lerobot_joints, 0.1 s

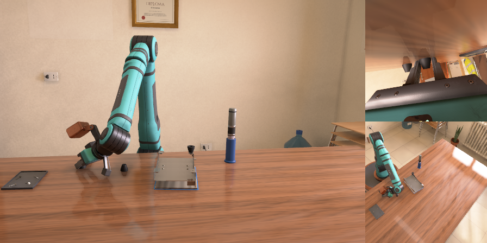R joints 42 8 121 -46 86 137, 324 -455 15, -77 -28 -57, 34 -94 0, 27. Base. Camera 1427 -802 418, -78 58 -21, 59 80 2
{"j1.pos": 42.3, "j2.pos": 8.5, "j3.pos": 121.2, "j4.pos": -46.2, "j5.pos": 85.6, "j6.pos": 137.1, "grip.pos": 25, "forward.pos": 0.0, "left.pos": 0.0, "turn_left.pos": 0.0}

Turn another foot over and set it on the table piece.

{"j1.pos": 42.4, "j2.pos": 8.2, "j3.pos": 121.2, "j4.pos": -45.9, "j5.pos": 85.3, "j6.pos": 136.7, "grip.pos": 0, "forward.pos": 0.0, "left.pos": 0.2, "turn_left.pos": 0.0}
